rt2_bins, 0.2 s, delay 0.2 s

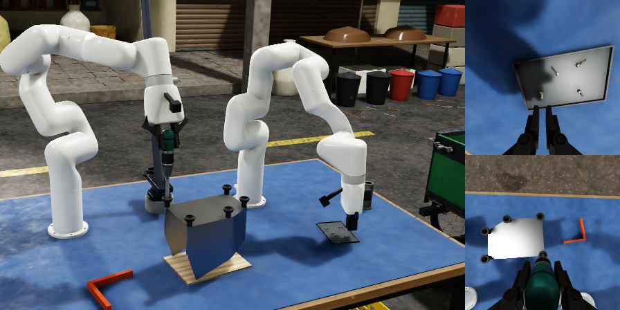R 354 -97 378, 38 2 -92, 4 -100 -1, 34. L 433 517 59, 3 8 -100, -93 37 0, 9. Camera 1766 -600 882, -84 42 -34, 43 90 5

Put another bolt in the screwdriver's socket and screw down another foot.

0 127 127 128 128 128 128 254 128 127 125 137 124 128 226
